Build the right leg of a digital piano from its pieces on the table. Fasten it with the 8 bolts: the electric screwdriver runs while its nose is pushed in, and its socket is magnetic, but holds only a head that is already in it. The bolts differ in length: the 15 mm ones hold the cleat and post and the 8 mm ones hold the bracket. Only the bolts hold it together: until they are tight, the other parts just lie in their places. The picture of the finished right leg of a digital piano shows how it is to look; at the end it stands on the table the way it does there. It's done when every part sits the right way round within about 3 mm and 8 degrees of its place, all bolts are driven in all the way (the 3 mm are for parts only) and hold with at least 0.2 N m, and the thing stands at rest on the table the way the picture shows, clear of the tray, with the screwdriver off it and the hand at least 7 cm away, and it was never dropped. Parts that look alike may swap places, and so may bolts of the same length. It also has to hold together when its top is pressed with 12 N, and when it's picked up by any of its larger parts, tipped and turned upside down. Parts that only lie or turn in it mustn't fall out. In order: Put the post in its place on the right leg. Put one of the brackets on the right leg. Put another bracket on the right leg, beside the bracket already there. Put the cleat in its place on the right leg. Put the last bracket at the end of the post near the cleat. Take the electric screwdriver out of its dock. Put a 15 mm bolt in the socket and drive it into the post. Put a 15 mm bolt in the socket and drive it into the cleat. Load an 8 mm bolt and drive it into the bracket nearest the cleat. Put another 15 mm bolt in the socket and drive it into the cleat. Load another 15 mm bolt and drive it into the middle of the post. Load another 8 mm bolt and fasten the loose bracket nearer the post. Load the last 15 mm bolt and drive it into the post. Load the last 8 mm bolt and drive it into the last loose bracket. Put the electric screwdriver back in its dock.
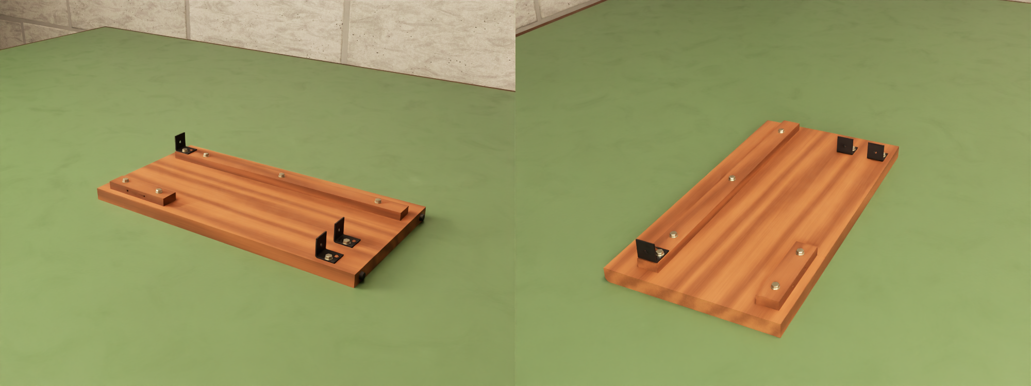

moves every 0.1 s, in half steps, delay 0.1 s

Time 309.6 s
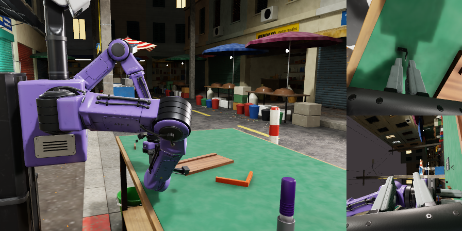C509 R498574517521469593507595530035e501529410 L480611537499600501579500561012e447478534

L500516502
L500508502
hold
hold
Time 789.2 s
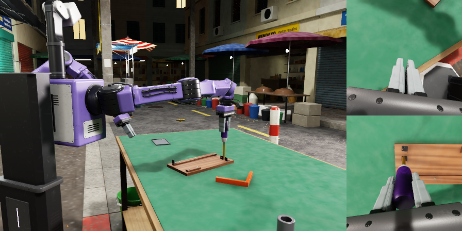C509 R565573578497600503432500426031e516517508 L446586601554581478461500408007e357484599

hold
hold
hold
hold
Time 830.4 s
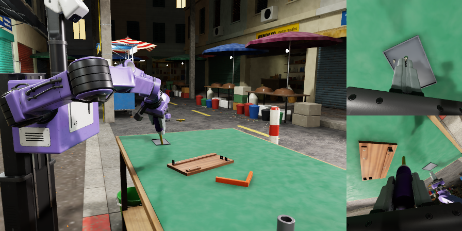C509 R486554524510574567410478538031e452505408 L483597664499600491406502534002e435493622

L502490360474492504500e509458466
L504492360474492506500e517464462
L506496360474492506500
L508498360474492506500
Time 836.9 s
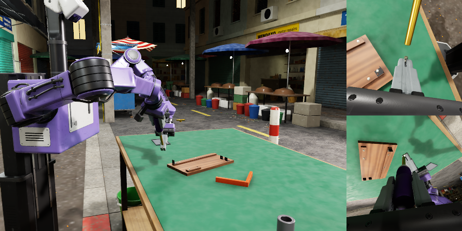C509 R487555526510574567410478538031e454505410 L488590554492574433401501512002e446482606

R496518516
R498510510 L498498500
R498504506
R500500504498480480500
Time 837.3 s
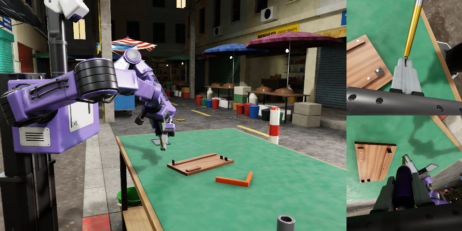C509 R486558529510574567410478538031e455505412 L488590554492573433401501512002e446482606

R498498506493452456500e508524500
R494496506489428432500 Le500506506
R486498506487416422500
R484502502487412418500e506540494
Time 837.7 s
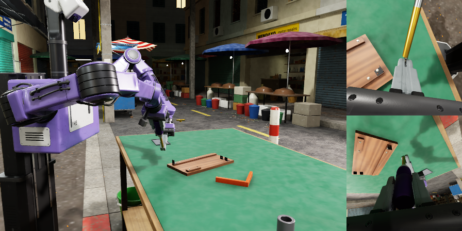C509 R486558530511574567401503513031e456509412 L488590554492574433401500512002e446482606

R484506498487412420500
R496506496493450456500
R508500500502506506500
R512496504509556552500e500480510
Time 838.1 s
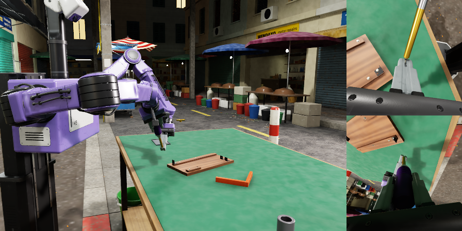C509 R484559529510573567412538472031e456514411 L488590554492574433401501512002e446482607

R510496506511580572500
R506500504513588578500
R506502498513588578500e494464506
R504502496509550544500
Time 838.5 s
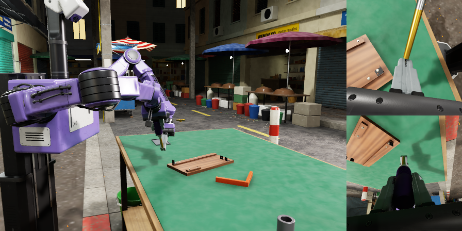C509 R485559530510574567401501514031e456508413 L488590554492574433401501512002e446482607

R500500500500492492500
R494500504491442446500
R490500506487416422500e508534498
R488502504485408414500
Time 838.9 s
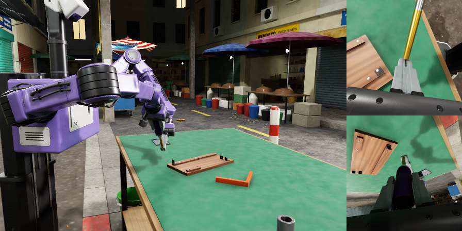C509 R485559530510574567401504511031e456510413 L488590554492574433401501512001e446482607

R488504500487406412500e506544494
R492504500
R498502500498480482500
R500500502502510510500 L500498498
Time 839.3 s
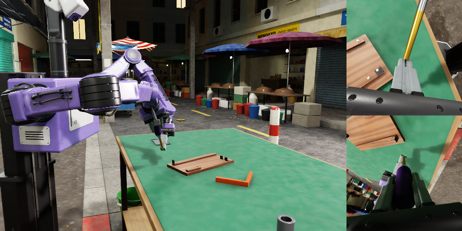C509 R483559530511574567415542467031e457514412 L488590554492574433401501512001e446481607

R500498502
hold
hold
hold
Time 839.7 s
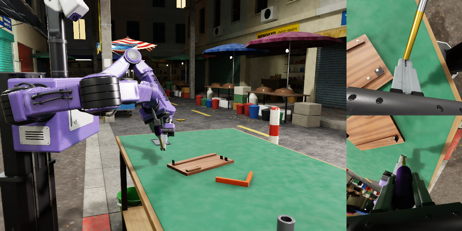C509 R484559530511574566412539471031e457513412 L488590554492574433401501512001e446482607

hold
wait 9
R498496498
R498496496
hold
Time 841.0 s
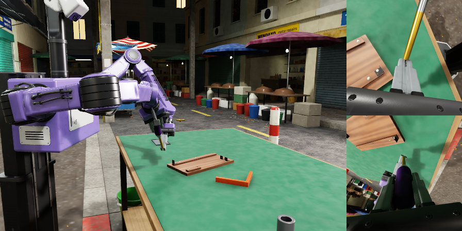C509 R484559530511574566412539472031e457513412 L488590554492573433401501512001e446482607

hold
hold
hold
hold
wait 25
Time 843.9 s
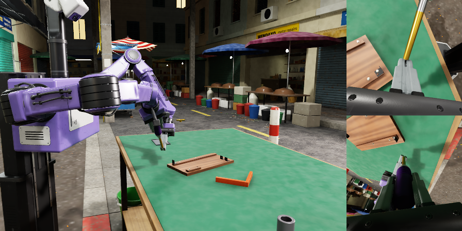C509 R484559530511574567412539472031e457513412 L488590554492573432401501512002e446482607

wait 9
L500502500500500500514
L500502500500500500507
hold
hold
L500498500
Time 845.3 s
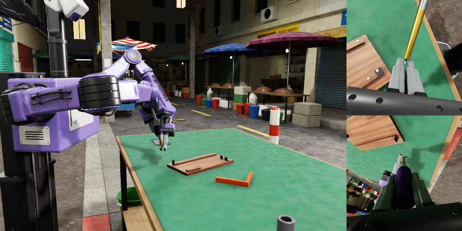C509 R483559530511574567412538471031e457513411 L488590554492573432401500512007e446482607

R498496498 L500492506
R498494492 L500488516
R498488480500500500500 L503484538502500500500
R499482462498500500500 L503488562506502498500
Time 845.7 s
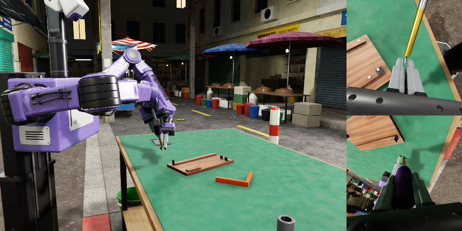C509 R483558529511574567412538471031e456513410 L488589556492573433401500512007e445481607

R501480434494500502500 L507492590512504496500
R505480404488500502500e461492437 L508500612520506494500
R506486380484500504500 L504508630524508492500
R506490368482500504500 L502514640528510492500
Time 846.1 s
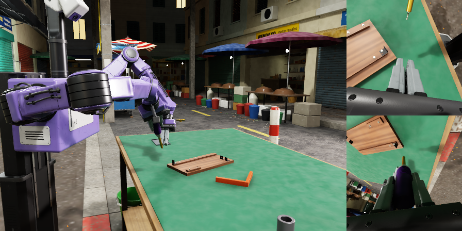C509 R484555515510577563412536470031e450512401 L490588573493579439401502515007e442479608

R506492362480500504500e439496427 L502518648530510490500
R504494362480500504500 L502518650532510490500
R504496362478500504500 L502518650532510492500
R504498360480500504500e433502441 L502516648532512492500
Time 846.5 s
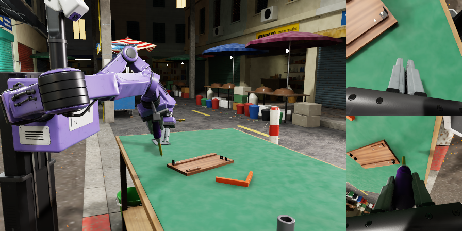C509 R485554496508583555411531466031e443511392 L490591594495587452402505520007e441478608

R508498358480500504500 L504516646532512492500
R500500514502500500500 L500498486498498500500
hold
L499492422484494504500
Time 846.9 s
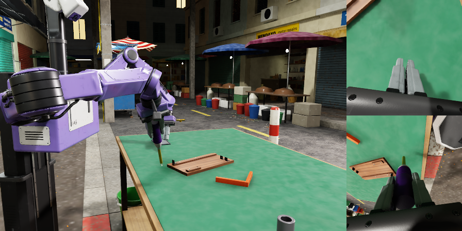C509 R486554482507587550411528465031e434511384 L490592607496592460403506524007e441479609

hold
hold
R496496496
L498498498
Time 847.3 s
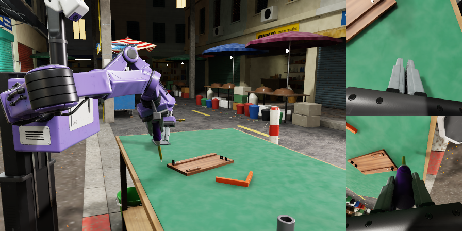C509 R485554489508585552411529465031e438510388 L490591601495590456403505522007e441478608

R500498500
hold
hold
hold
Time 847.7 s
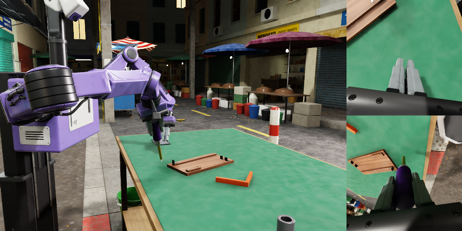C509 R485554489508585552411529465031e438510388 L490591602495590456403505522007e441478608

hold
hold
hold
hold
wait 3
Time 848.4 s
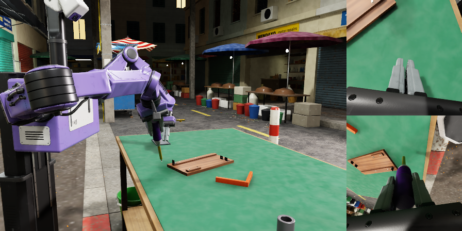C509 R485554489508585552411529465031e438510388 L490591601495590456403505522007e441478608

hold
hold
hold
hold
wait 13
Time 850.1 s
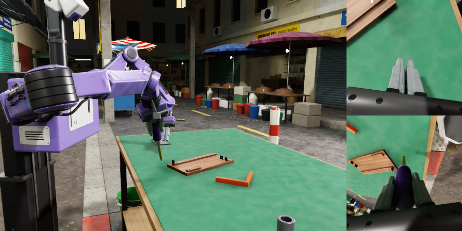C509 R485554489508585552411529465031e438510388 L490591601495590456403505522007e441478608

hold
hold
hold
hold
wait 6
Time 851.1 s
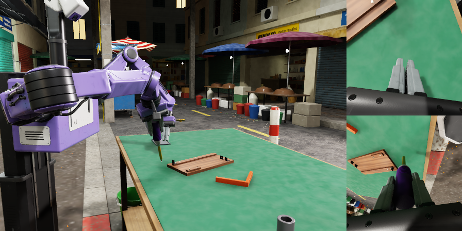C509 R485554489508585552411529465031e438510388 L490591601495590456403505522007e441478608

hold
hold
hold
hold
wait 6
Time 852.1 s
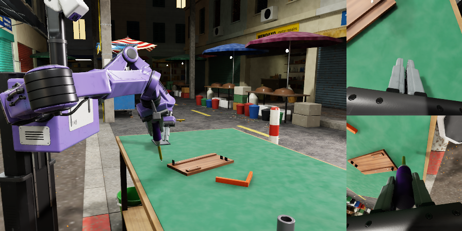C509 R485554489508585552411529465031e438510388 L490591601495590456403505522007e441478608

hold
hold
hold
hold
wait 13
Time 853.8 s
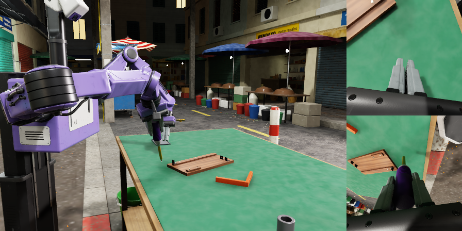C509 R485554489508585552411529465031e438510388 L490591601495590456403505522007e441478608

hold
hold
hold
hold
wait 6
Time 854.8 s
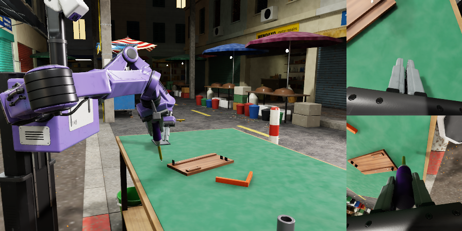C509 R485554489508585552411529465031e438510388 L490591601495590456403505522007e441478608

hold
hold
hold
hold
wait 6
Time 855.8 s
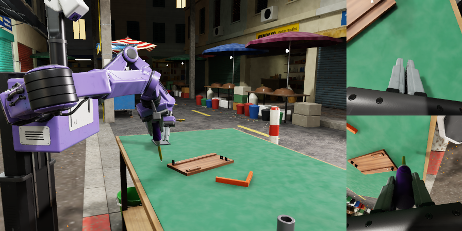C509 R485554489508585552411529465031e438510388 L490591601495590456403505522007e441478608

L500500502
R502496490498500500500 L500500512502500500500
R506494476496500500500 L500502528504502500500
R519492450490500502500e488502488 L501510558510504498500
R531492424484500502500 L503518588516506496500
